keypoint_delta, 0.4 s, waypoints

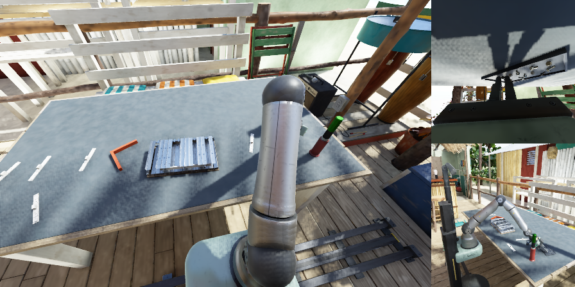R 453 612 665, 51 64 57, -75 0 67, 7. Base. Camera 630, 0 74 67, 100 0 0

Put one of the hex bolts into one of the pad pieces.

R500501500496501503502500497 B500500500
